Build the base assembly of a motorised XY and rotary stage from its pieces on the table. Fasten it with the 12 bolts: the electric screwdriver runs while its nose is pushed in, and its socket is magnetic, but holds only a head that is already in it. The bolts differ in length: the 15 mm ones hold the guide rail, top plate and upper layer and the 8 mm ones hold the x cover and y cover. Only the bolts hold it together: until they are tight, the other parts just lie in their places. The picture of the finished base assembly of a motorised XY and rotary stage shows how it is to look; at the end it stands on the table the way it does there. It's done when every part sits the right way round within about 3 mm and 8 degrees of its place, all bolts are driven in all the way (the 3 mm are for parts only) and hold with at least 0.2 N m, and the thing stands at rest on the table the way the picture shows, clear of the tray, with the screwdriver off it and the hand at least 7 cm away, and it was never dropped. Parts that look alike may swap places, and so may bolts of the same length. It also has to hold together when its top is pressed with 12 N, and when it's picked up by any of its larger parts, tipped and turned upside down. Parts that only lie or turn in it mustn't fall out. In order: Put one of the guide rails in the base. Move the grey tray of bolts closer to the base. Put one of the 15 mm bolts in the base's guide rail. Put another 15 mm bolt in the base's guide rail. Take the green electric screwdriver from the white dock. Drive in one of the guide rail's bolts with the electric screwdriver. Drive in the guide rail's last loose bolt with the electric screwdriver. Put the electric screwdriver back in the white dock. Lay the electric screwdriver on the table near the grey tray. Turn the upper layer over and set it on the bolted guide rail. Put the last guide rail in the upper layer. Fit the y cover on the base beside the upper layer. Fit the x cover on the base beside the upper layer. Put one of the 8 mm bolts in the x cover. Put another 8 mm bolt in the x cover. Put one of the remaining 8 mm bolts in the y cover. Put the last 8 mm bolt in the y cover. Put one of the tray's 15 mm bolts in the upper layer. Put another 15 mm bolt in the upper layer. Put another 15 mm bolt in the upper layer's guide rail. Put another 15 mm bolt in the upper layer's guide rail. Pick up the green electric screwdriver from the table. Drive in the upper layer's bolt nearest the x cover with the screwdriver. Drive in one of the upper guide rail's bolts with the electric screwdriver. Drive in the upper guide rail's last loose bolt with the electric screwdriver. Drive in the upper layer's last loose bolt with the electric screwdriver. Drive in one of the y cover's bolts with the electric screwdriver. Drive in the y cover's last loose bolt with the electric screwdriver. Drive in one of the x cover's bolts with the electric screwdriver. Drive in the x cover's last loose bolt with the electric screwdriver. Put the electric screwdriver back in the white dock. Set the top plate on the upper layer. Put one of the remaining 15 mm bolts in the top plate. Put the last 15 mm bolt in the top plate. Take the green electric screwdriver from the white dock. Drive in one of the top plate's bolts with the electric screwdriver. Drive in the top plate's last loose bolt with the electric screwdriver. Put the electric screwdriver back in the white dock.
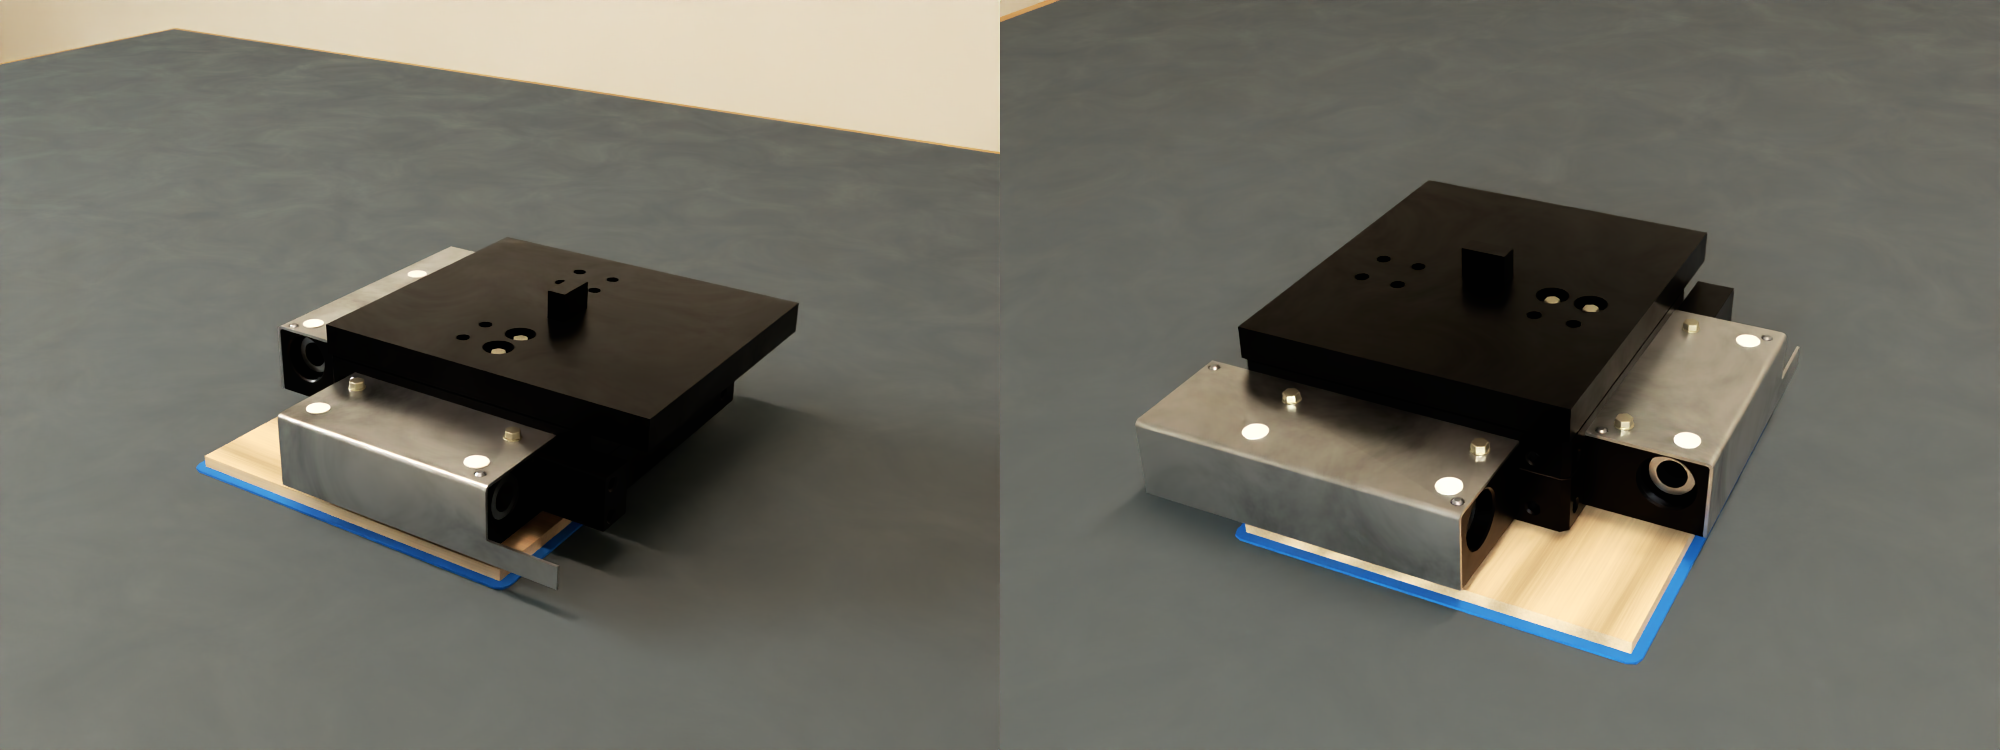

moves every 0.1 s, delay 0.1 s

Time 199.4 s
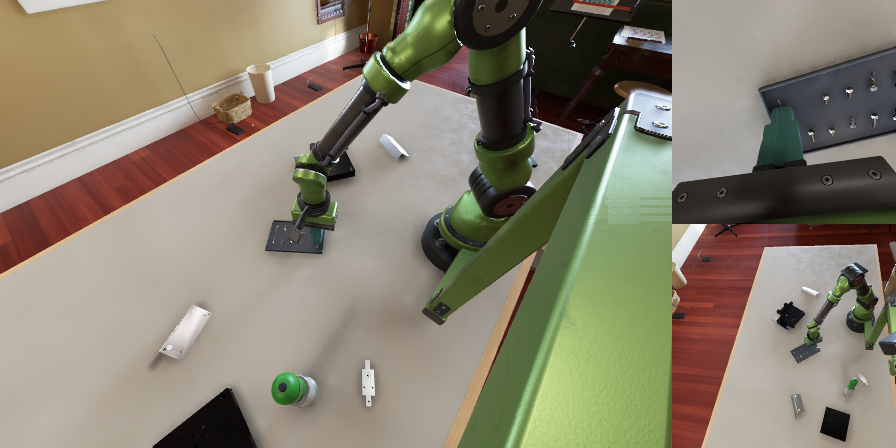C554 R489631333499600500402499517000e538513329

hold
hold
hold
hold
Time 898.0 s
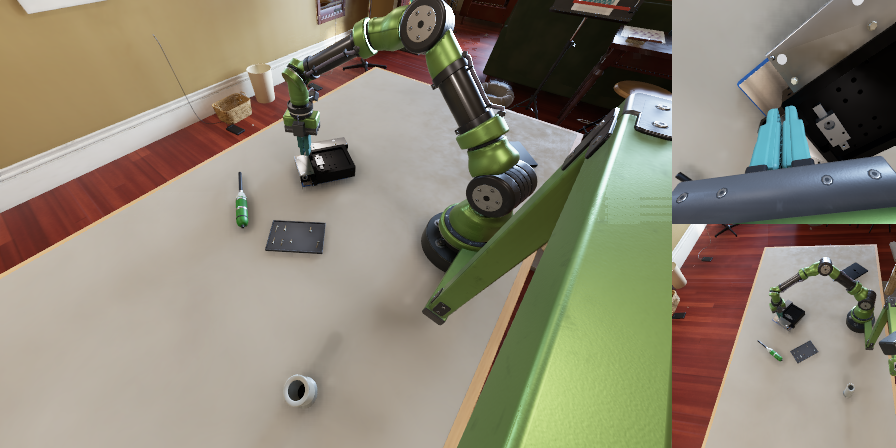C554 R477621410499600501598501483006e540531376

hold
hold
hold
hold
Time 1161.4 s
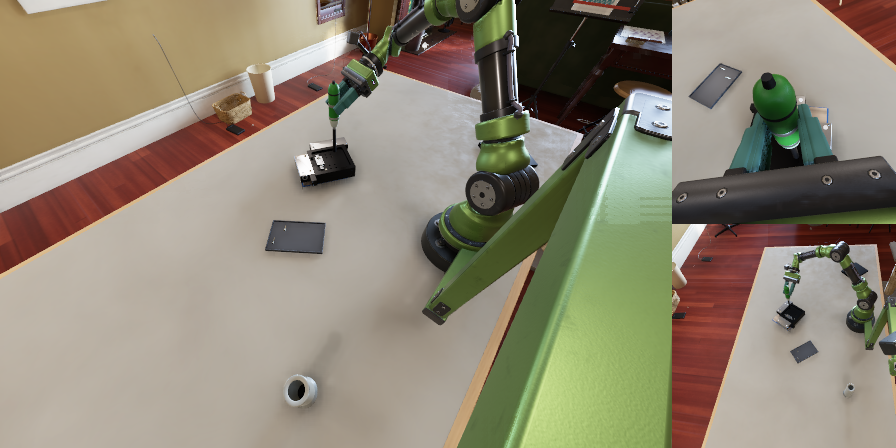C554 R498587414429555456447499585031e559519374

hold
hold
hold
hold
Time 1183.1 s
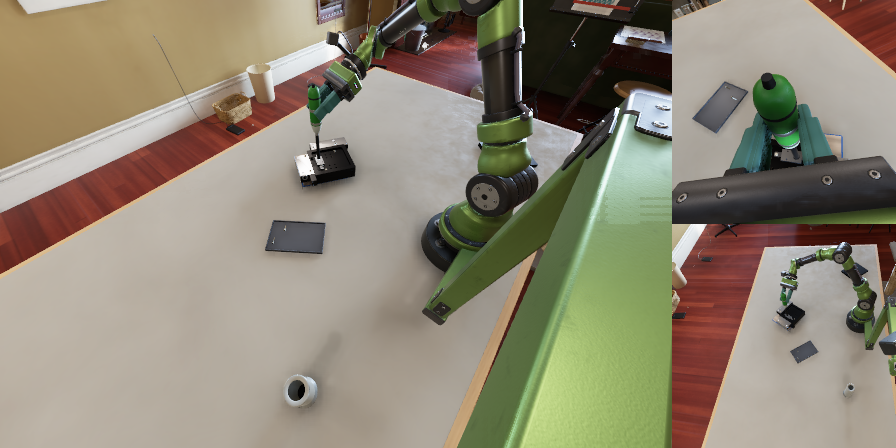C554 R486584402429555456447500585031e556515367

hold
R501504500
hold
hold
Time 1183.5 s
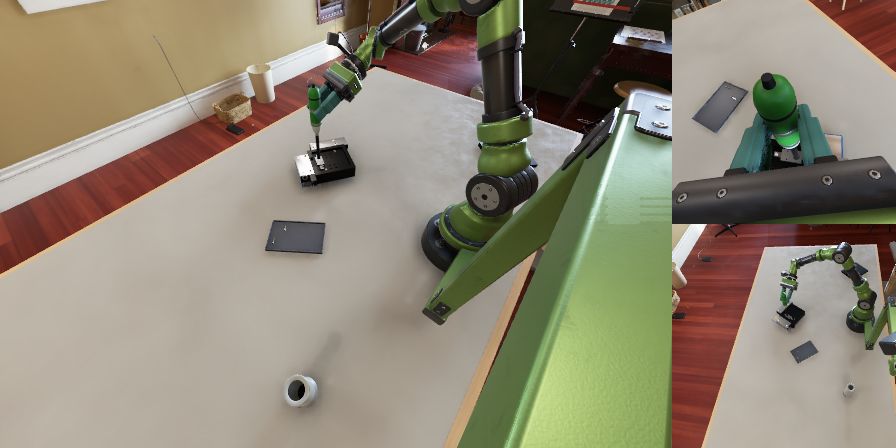C554 R486584402429555456447500585031e556515367

hold
hold
R500504499
hold
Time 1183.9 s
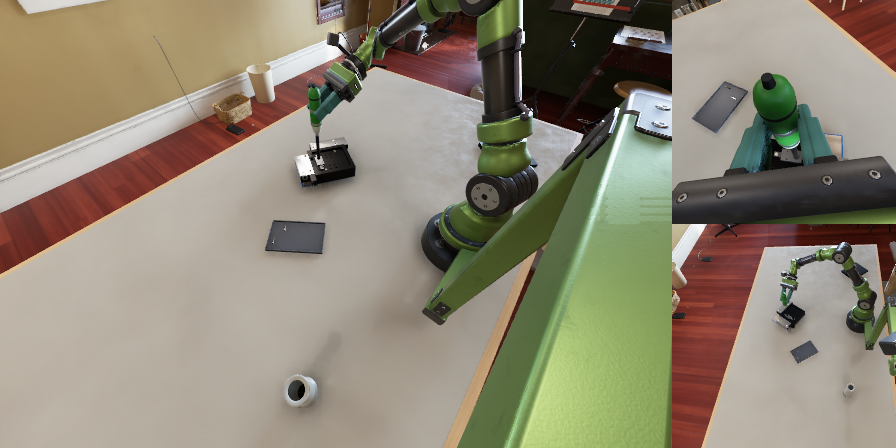C554 R486584402429555456447500585031e556515367

hold
hold
hold
hold
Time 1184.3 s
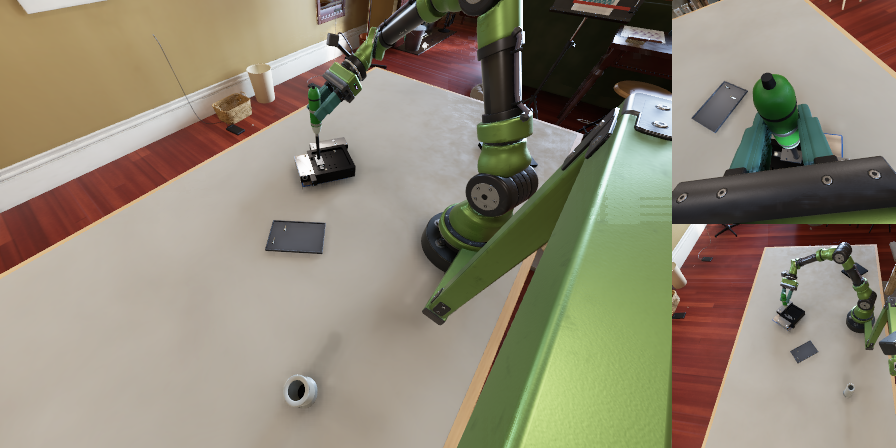C554 R486585402429555456447500585031e556515367

R500504500
hold
hold
hold
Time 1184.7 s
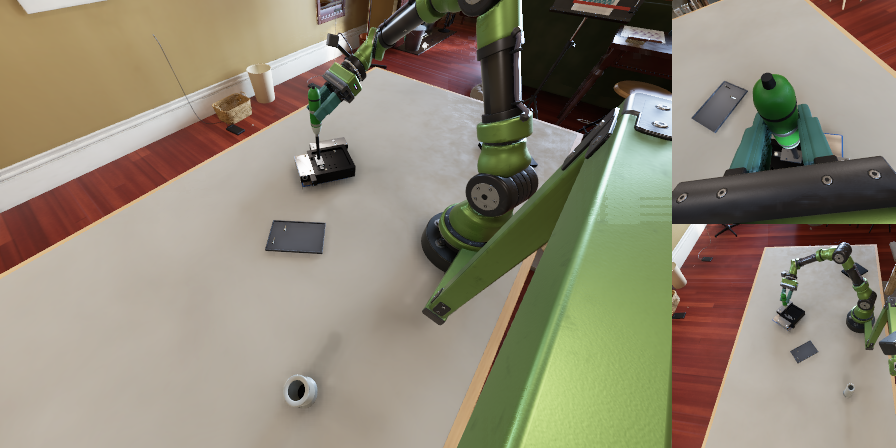C554 R486585402429555456447500585031e556515367

hold
R500504500
hold
hold
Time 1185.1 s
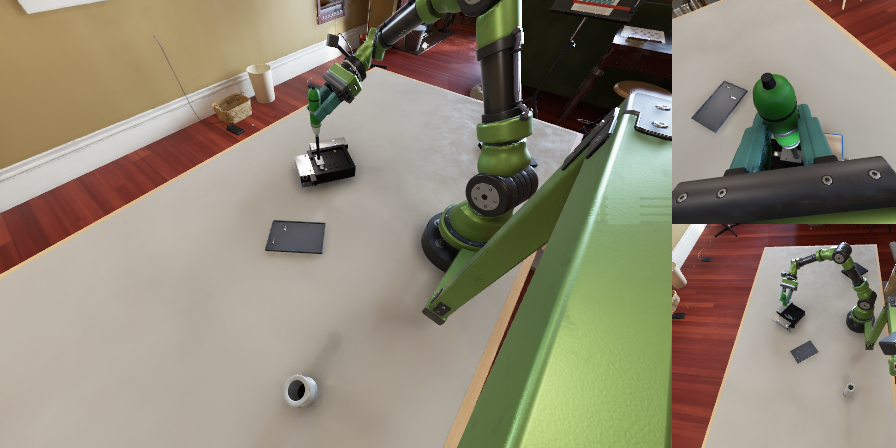C554 R486585402429555456447500585031e556515367

hold
hold
R501504499
hold
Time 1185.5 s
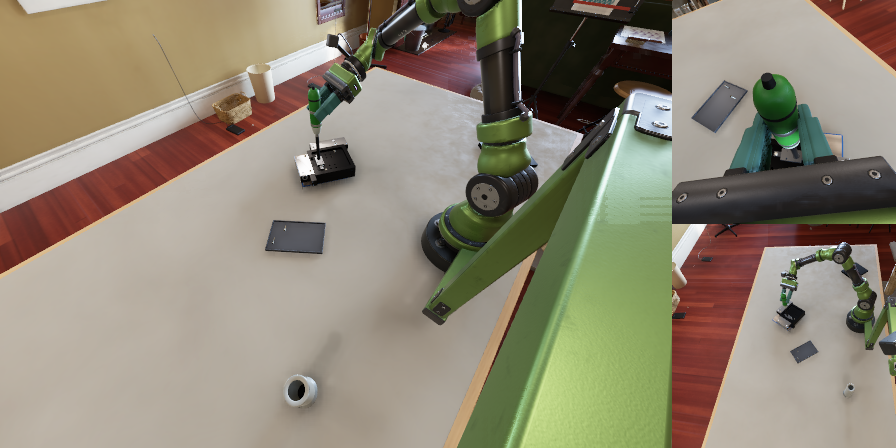C554 R486585402429555456447500585031e556515367

R500504500
hold
hold
hold
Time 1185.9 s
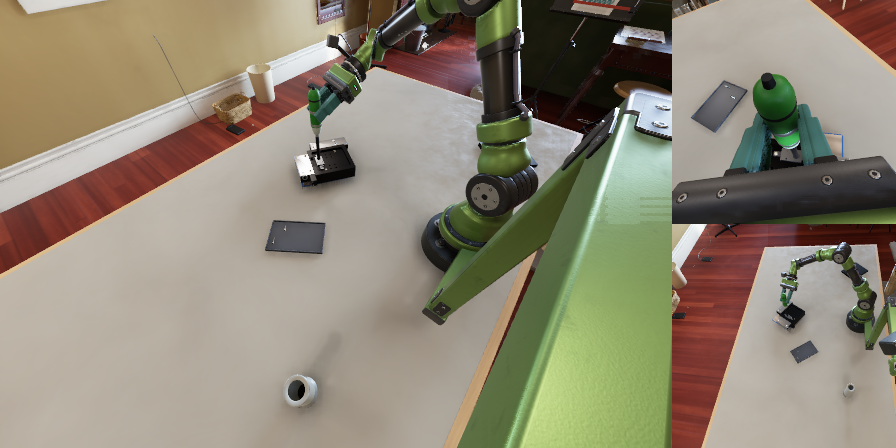C554 R486585402429555456447500585031e556516367

hold
hold
R500504500
hold
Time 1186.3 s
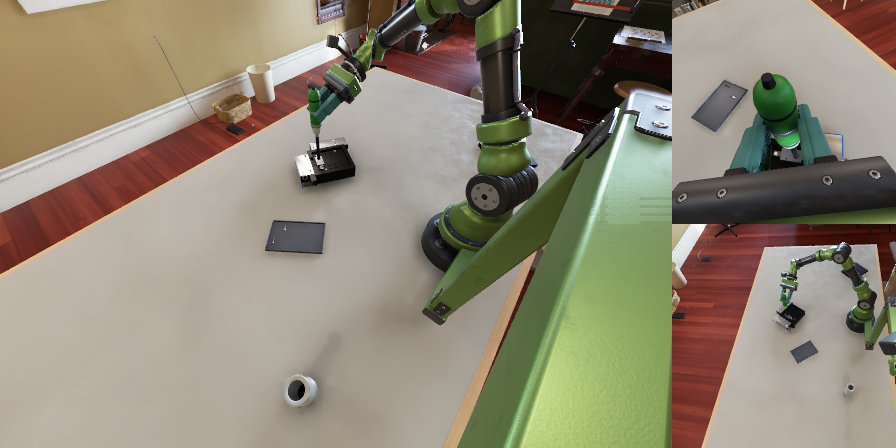C554 R486585402429555456447500585031e556516367

hold
R500504500
hold
hold
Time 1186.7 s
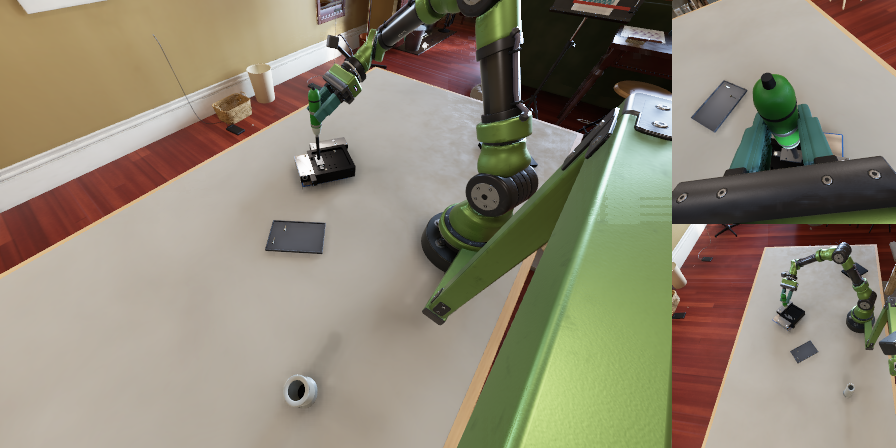C554 R486586402429555456447500585031e556516367

R500505499
hold
hold
hold
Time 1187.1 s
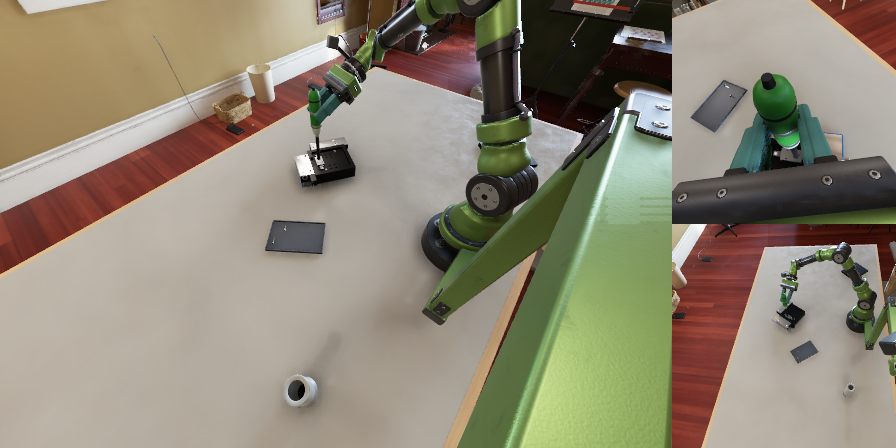C554 R486586402429555456447500585031e556516367

R500504500
hold
hold
hold
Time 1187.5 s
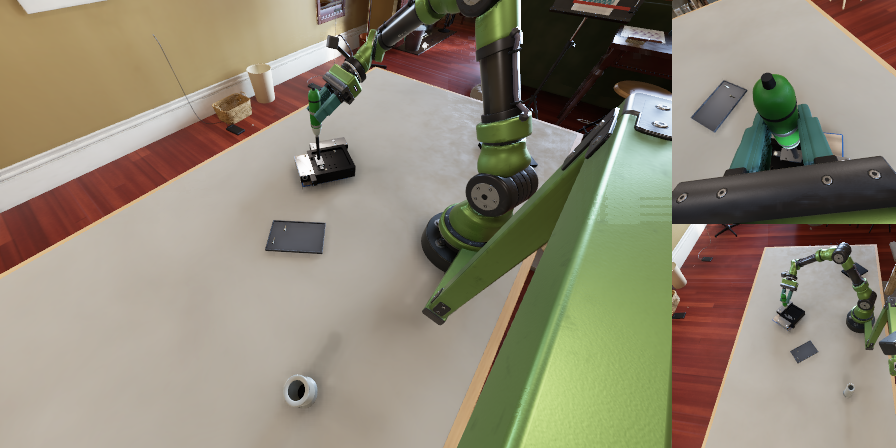C554 R486586402429555456447500585031e556516367

hold
hold
hold
hold
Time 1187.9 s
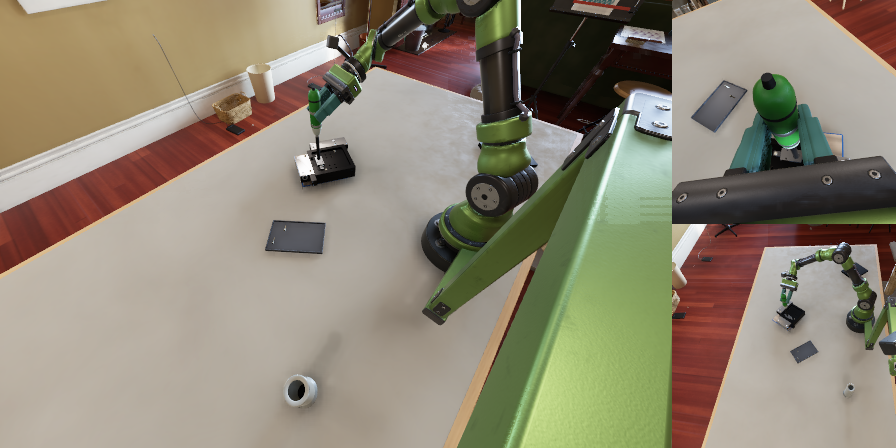C554 R486586402429555456447500585031e556516367

hold
hold
hold
hold
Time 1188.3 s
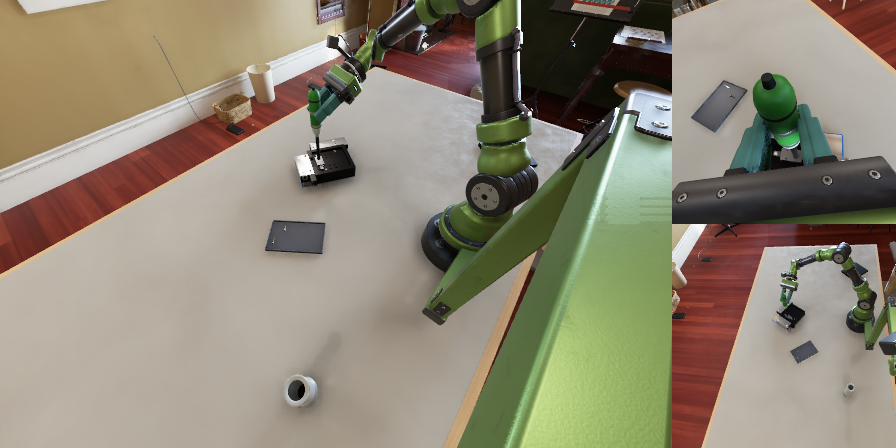C554 R486586402429555456447500585031e556516367

hold
hold
hold
hold
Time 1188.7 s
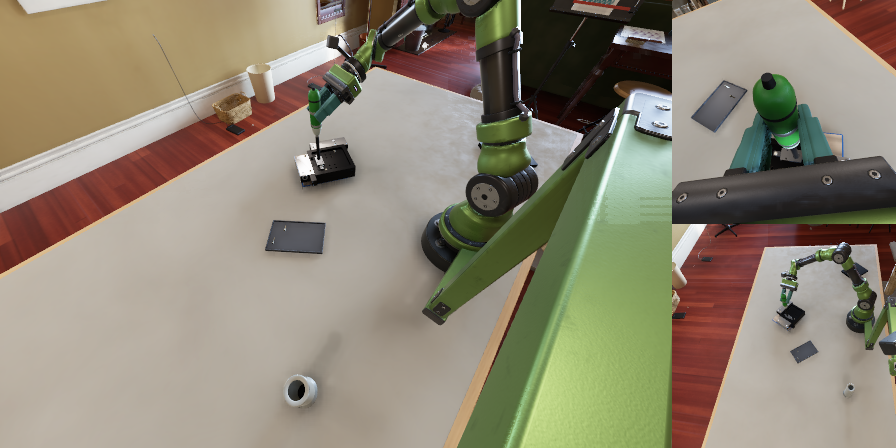C554 R486586402429555456447500585031e556516367

hold
hold
hold
hold
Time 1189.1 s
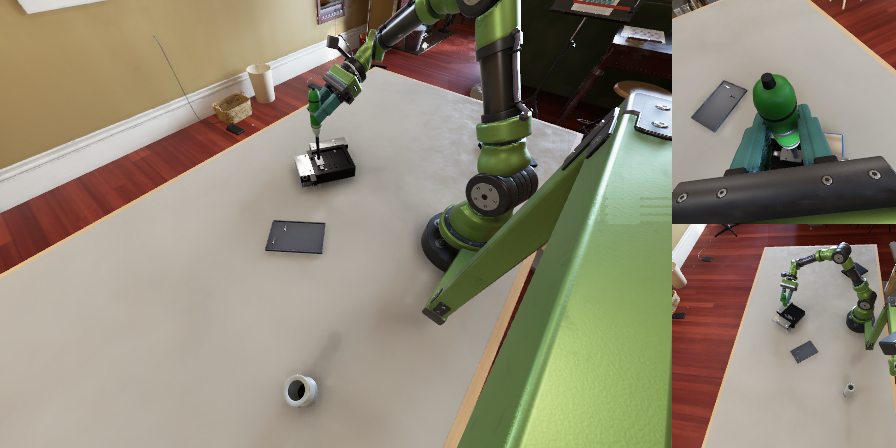C554 R486586402429555456447500585031e556516367

hold
hold
hold
hold
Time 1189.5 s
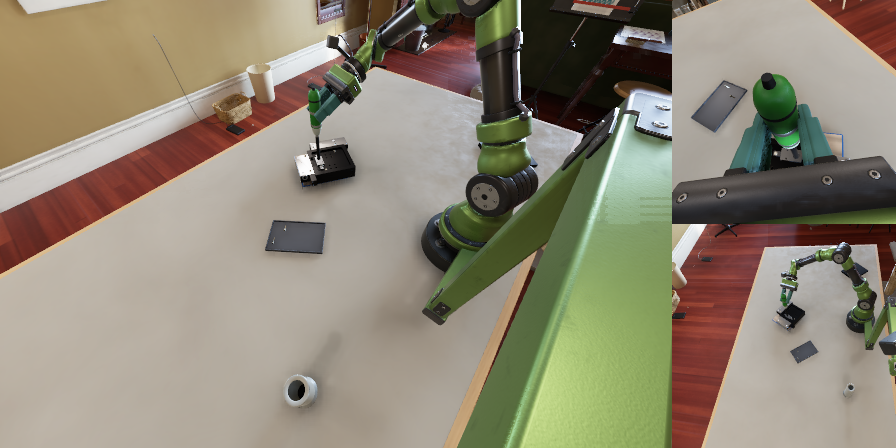C554 R486586402429555456447500585031e556516367

hold
hold
hold
hold
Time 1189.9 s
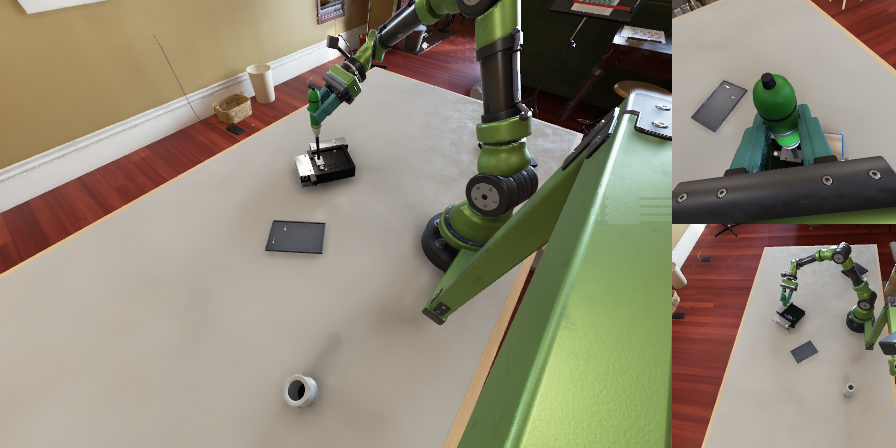C554 R486586402429555456447500585031e556516367

hold
hold
hold
hold
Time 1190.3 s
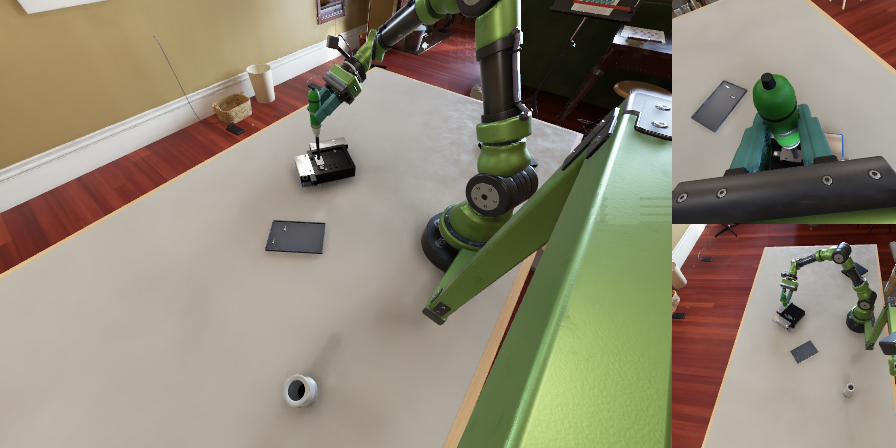C554 R486586402429555456447500585031e556516367

hold
hold
hold
hold
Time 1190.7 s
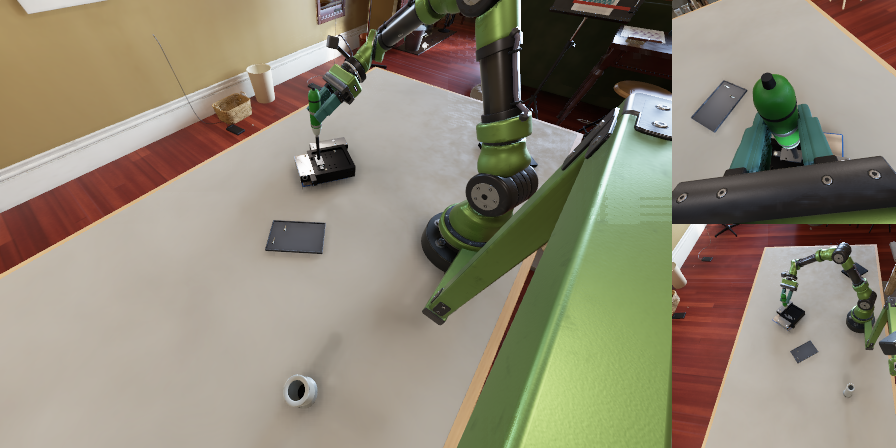C554 R486586402429555456447500585031e556516367

hold
hold
hold
hold
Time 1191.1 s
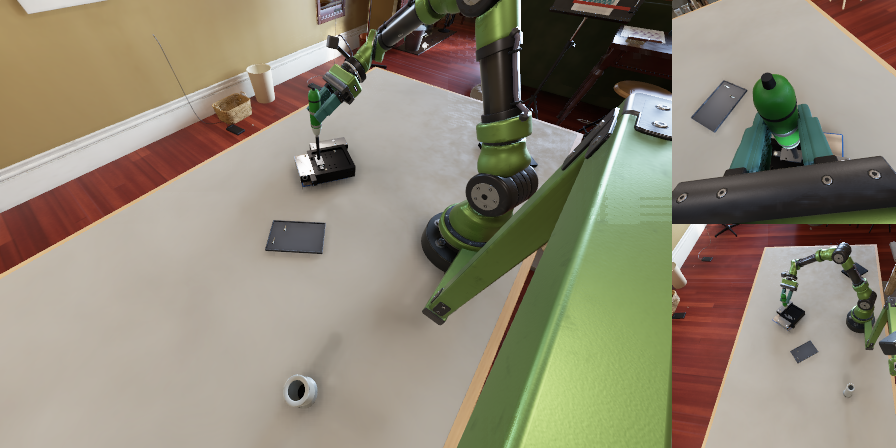C554 R486586402429555456447500585031e556516367

hold
hold
hold
hold
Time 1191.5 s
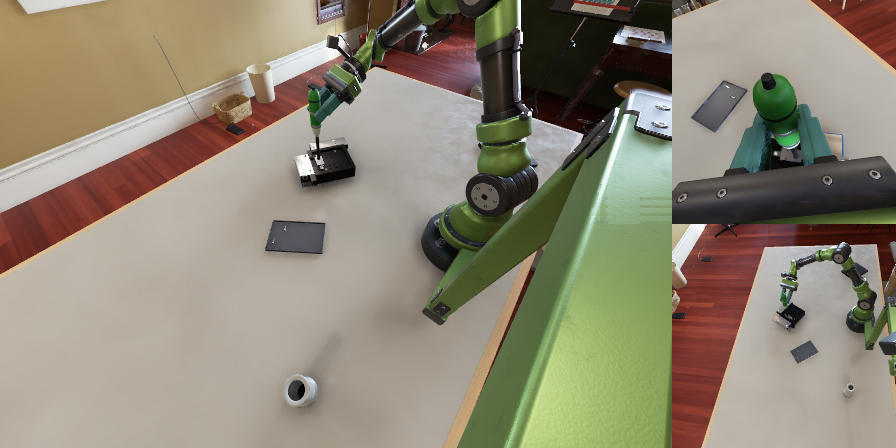C554 R486586402429555456447500585031e556516367

hold
hold
hold
hold
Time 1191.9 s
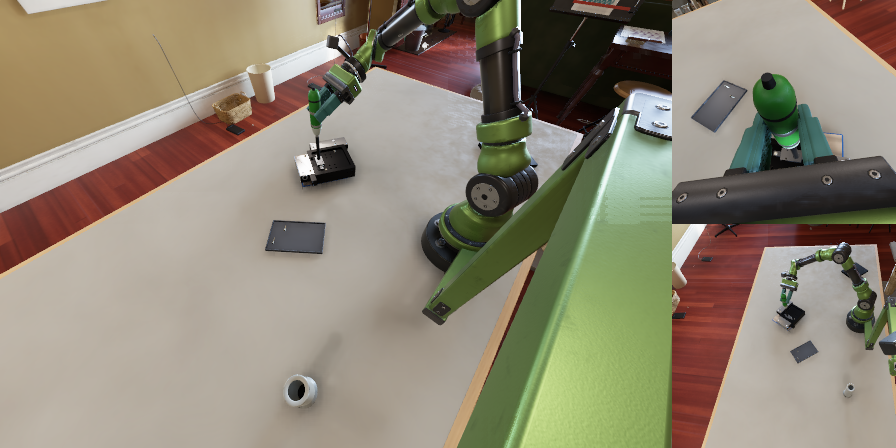C554 R486586402429555456447500585031e556516367

hold
hold
hold
hold
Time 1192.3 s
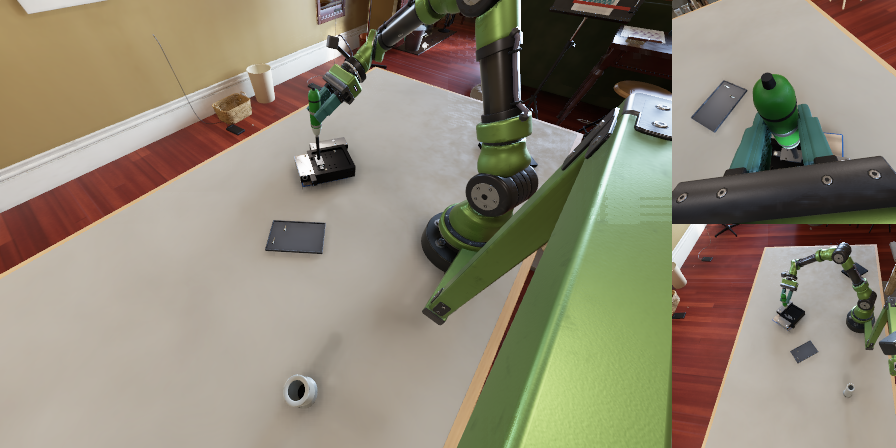C554 R486586402429555456447500585031e556516367

hold
hold
hold
hold
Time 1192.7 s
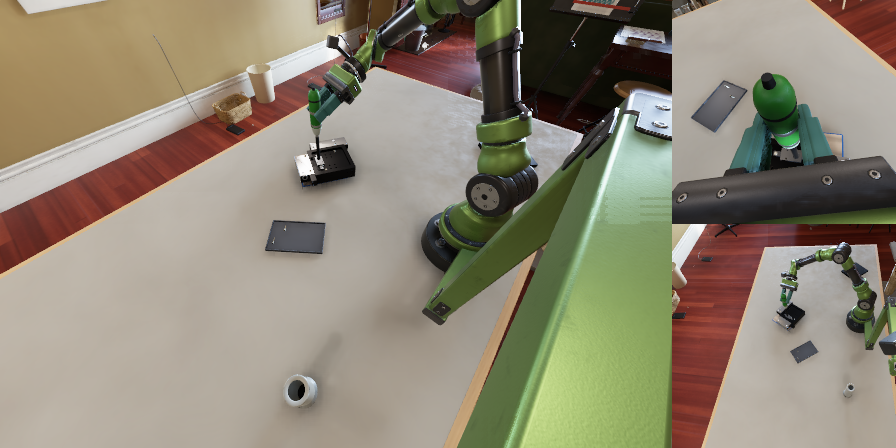C554 R486586402429555456447500585031e556516367

hold
R500503499
R500501499
R500499499
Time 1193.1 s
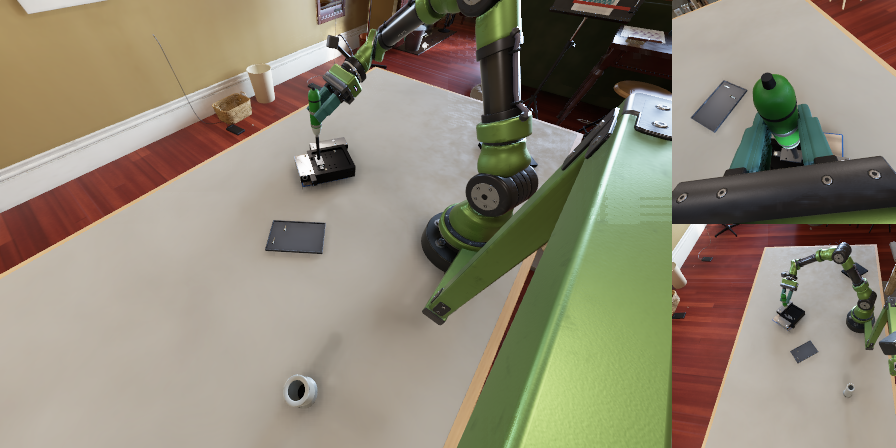C554 R486585402429555456447500585031e556516367

R500496499
R500492497
R501486493
R502483487
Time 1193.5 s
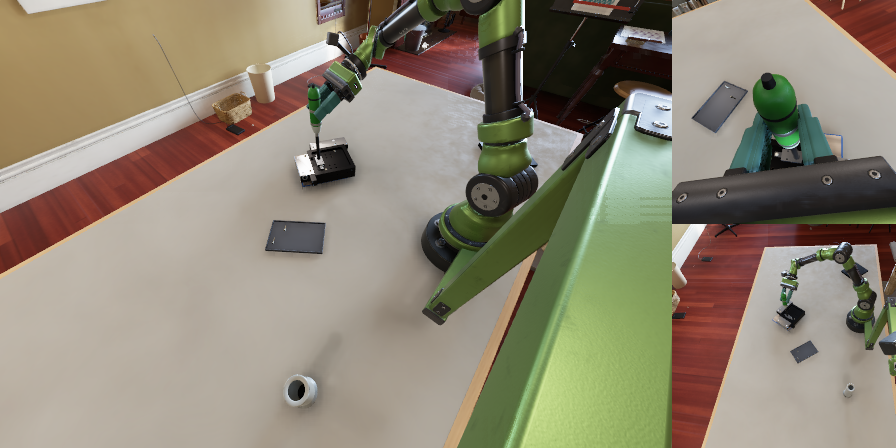C554 R486583401429555456447500585031e557515366

R502486483
R501489482501500501500
R502492485
R502495491
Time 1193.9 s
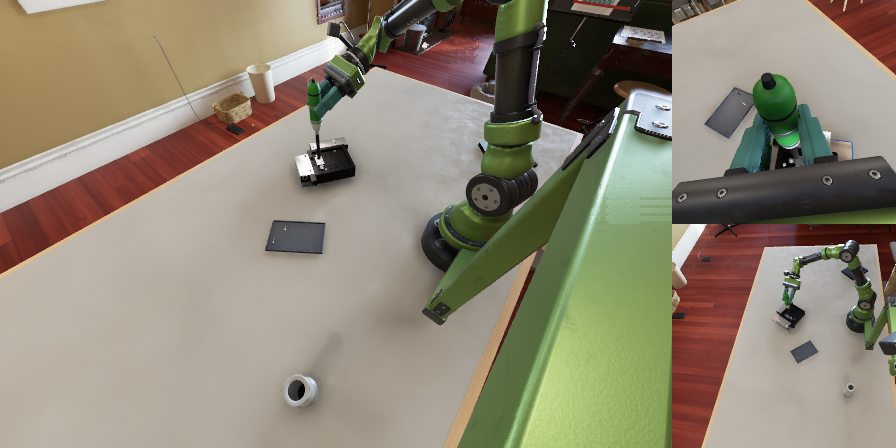C554 R487578394429556457447499585031e560510359

hold
R500499499
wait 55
R501500500
R503501500500500501500
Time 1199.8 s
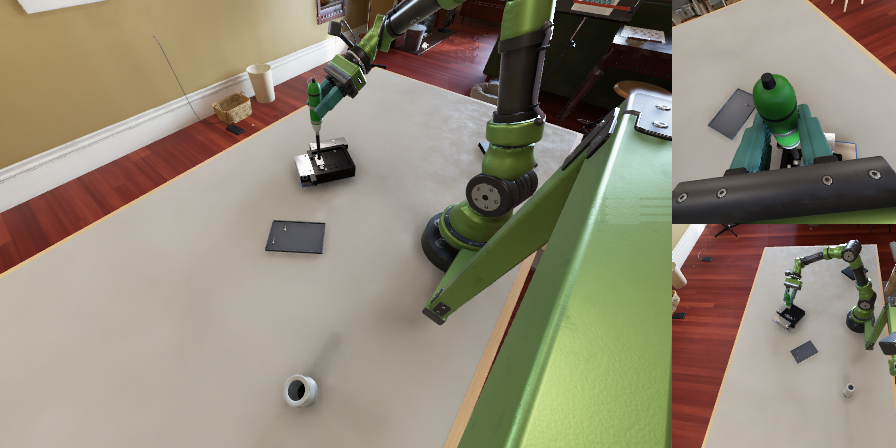C554 R487577392429555457447499585031e561509357

R506503500500500503500
R508504501500500505500
R509505501500500505500
R510506500500499505500
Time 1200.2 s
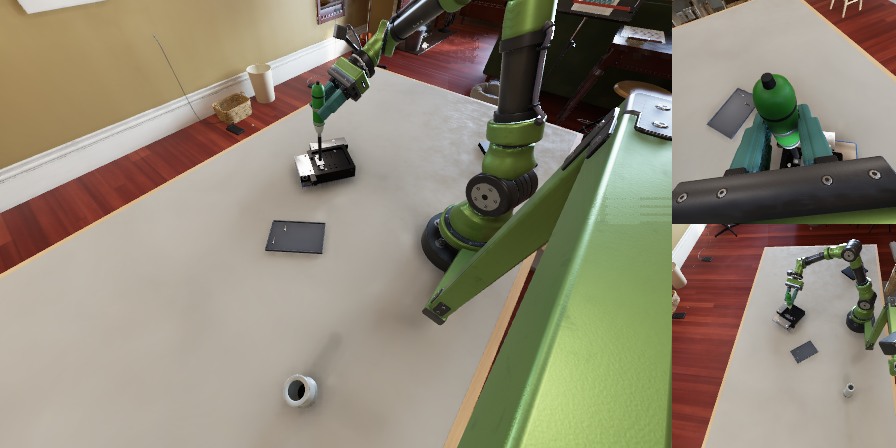C554 R489578393427552457447497585031e562509357

R509505500500500505500
R506505500500500504500
R504504500
R502503500
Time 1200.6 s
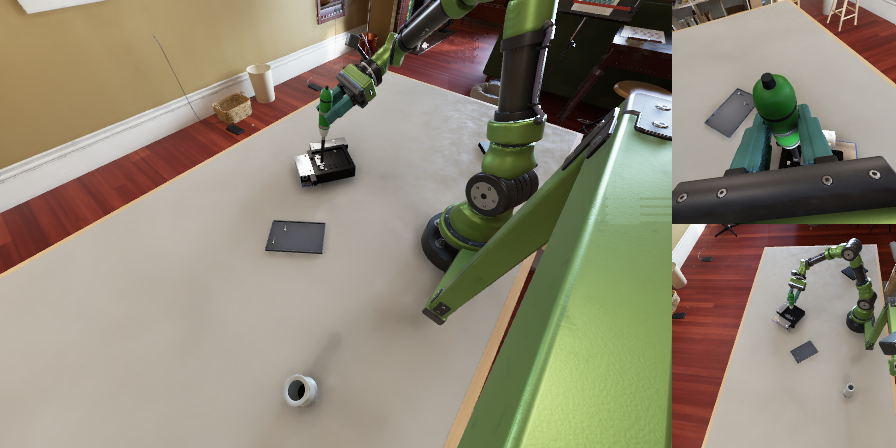C554 R493581393423547457447493585031e563510359

R501502500
hold
R500500500
R500500500500500501500
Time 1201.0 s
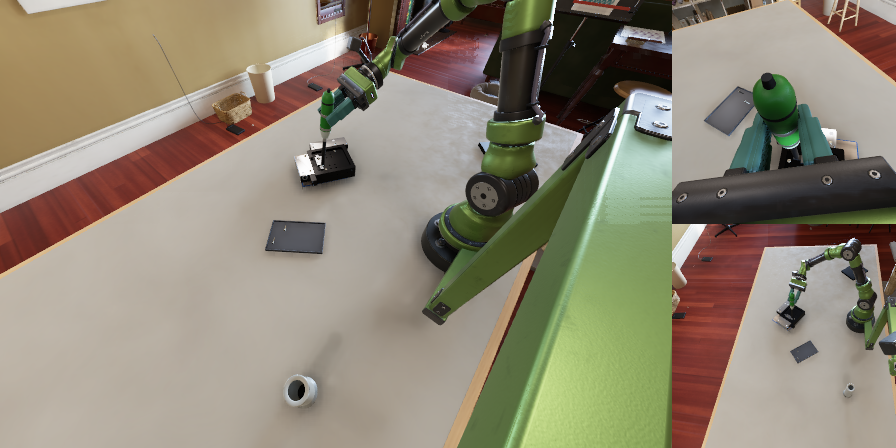C554 R494582392423547456447493585031e563510360

hold
hold
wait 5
R500500501
R500501501
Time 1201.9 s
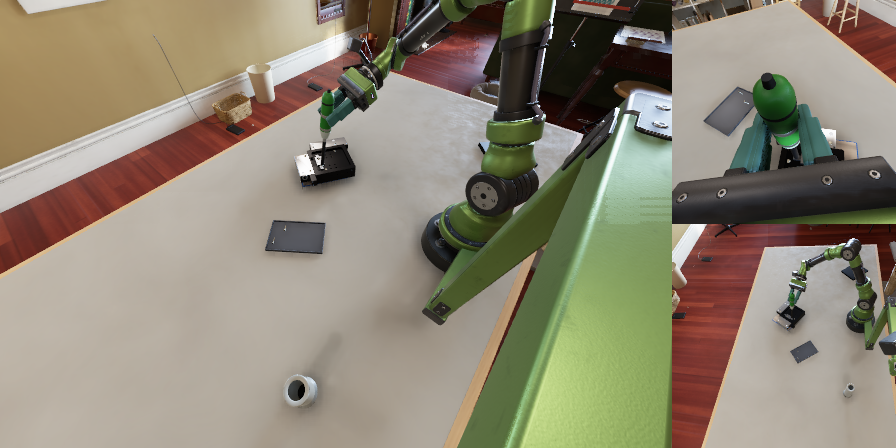C554 R494582392423547456447492585031e563510360

R500502500
hold
R500502500
hold
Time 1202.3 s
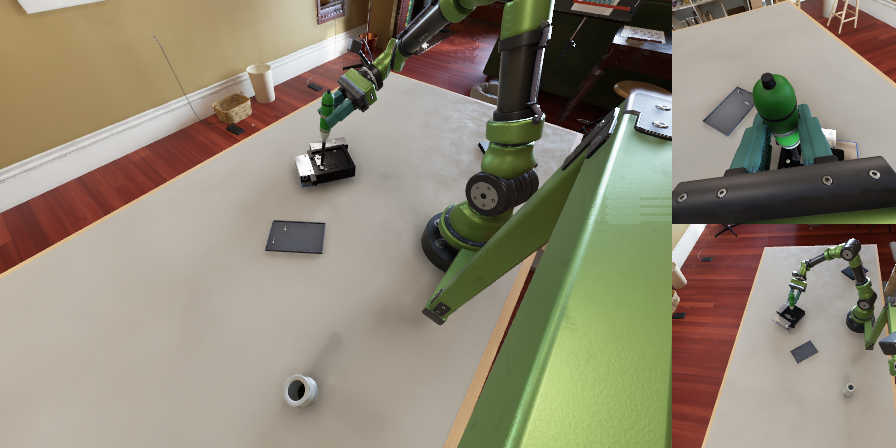C554 R493583393423546456447492585031e562510360

R499502500500500498500
R497502500500500497500
R495501500500500496500
R494501500500500496500
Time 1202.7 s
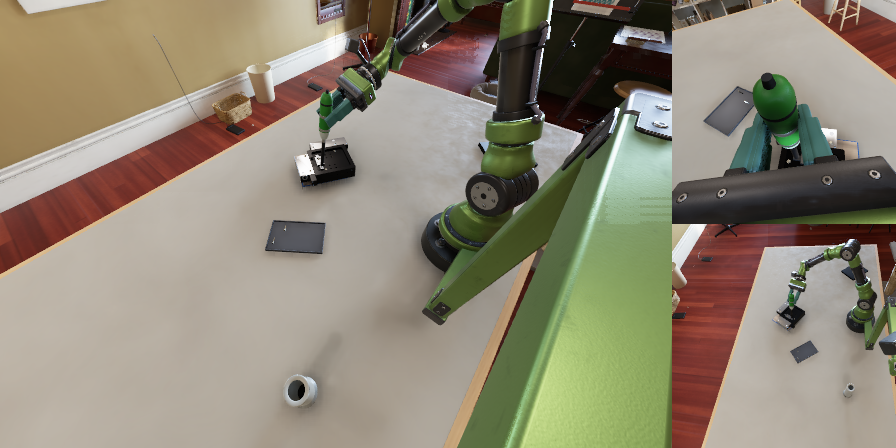C554 R492583393424548456447494585031e562510360

R493502500500500495500
R493502501500500495500
R494501501500500496500
R496501501500500497500
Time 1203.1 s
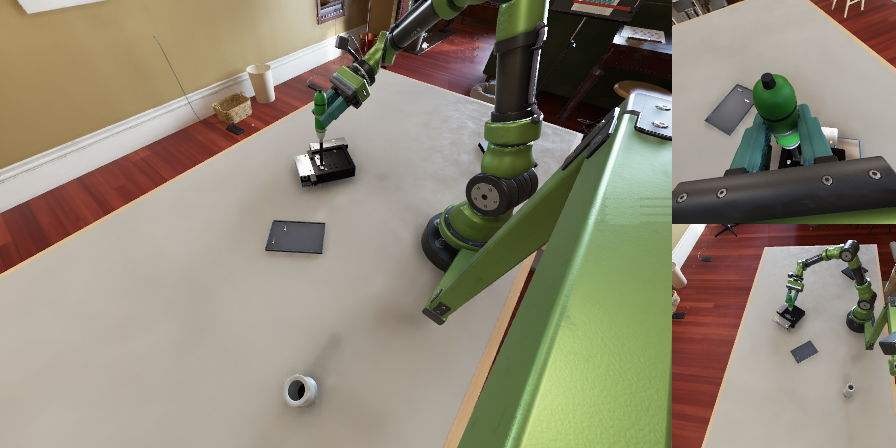C554 R490583393428553455447498585031e560511360

hold
hold
hold
hold
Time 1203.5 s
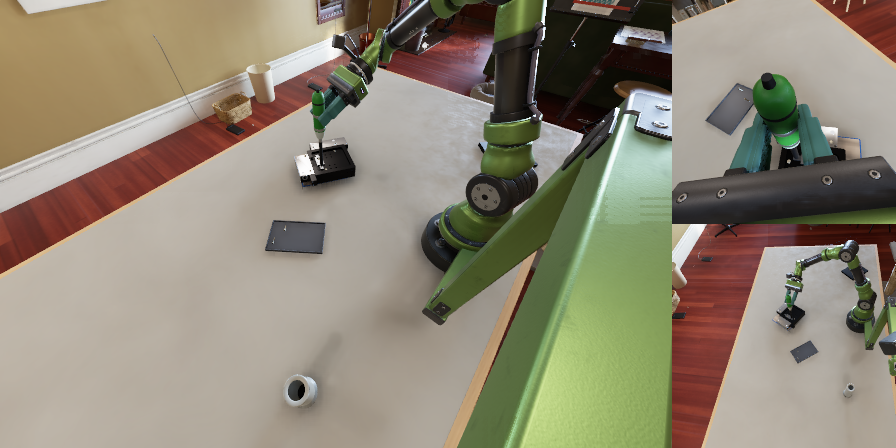C554 R489583393429554455447500585031e560511360

hold
R500502500
R500503500
R500504500
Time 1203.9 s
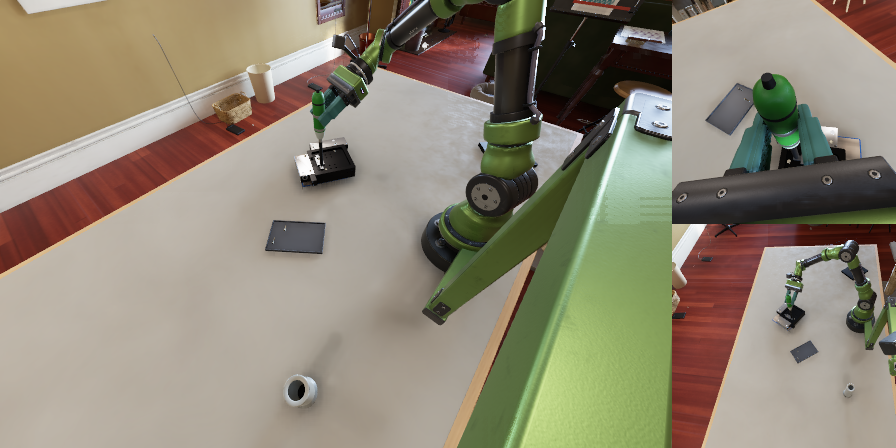C554 R489583393429554455447500585031e560511360

hold
R500504500
hold
hold
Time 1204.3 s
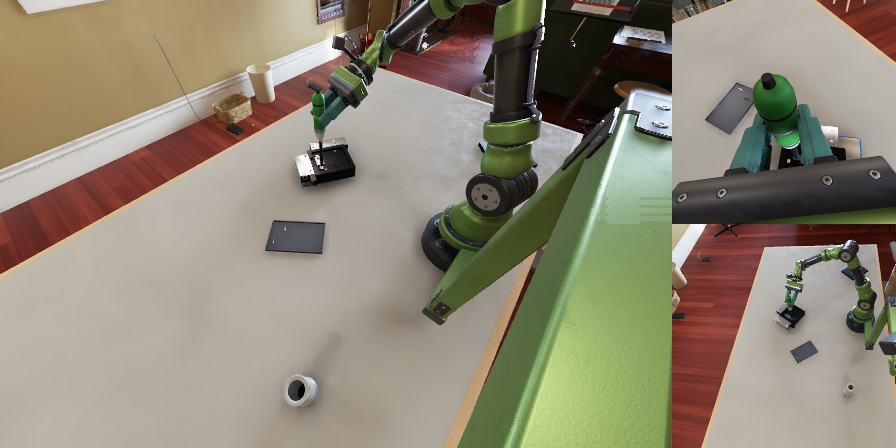C554 R489583393429554455447500585031e560511360

hold
R499503500
hold
R500503500
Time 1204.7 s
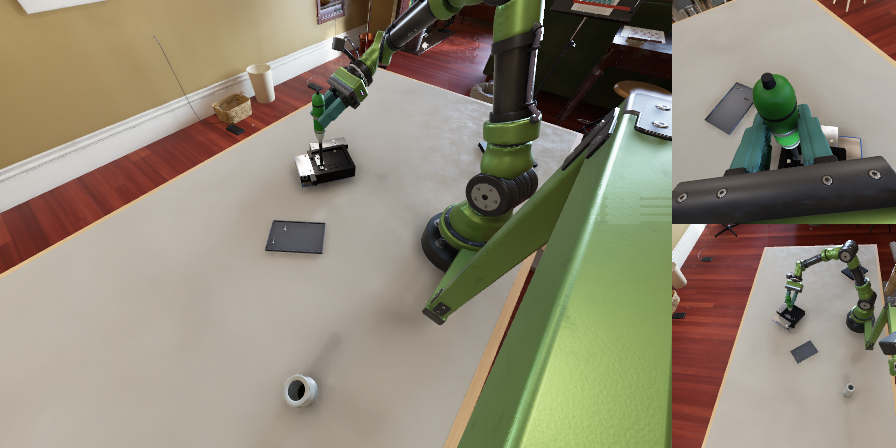C554 R489584393429554455447500585031e559511360

R500504500
hold
hold
hold
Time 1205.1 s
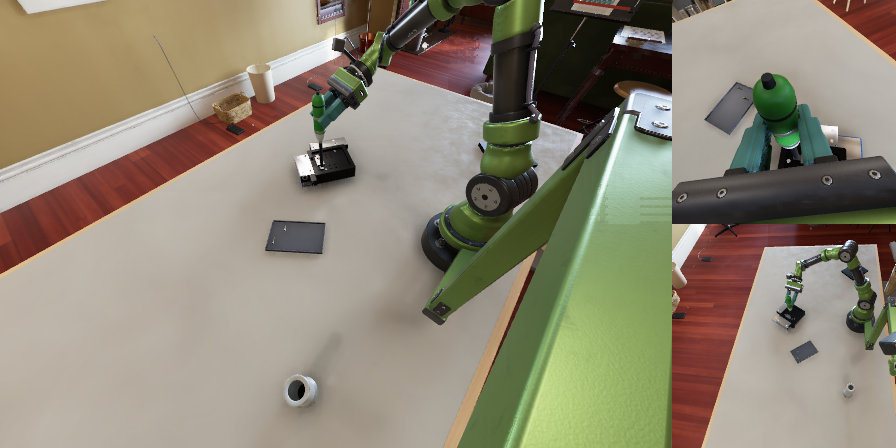C554 R489584393429554455447500585031e559511360

hold
R500504500
hold
hold
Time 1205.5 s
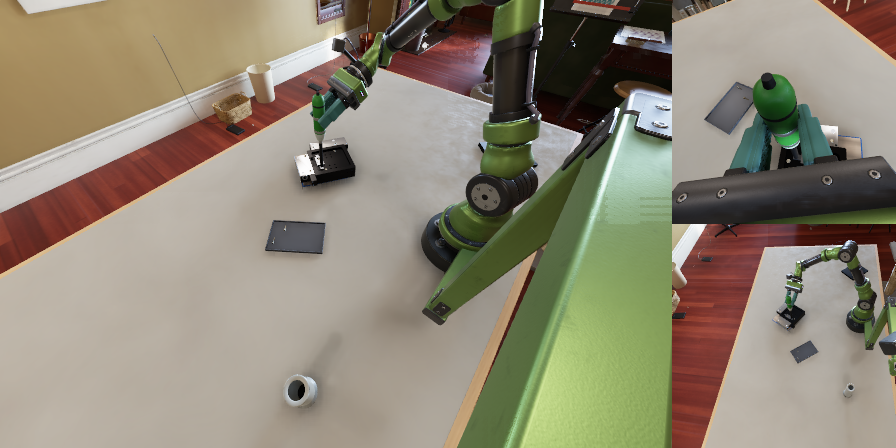C554 R489584393429554455447500585031e559511361

hold
R500504500
hold
hold
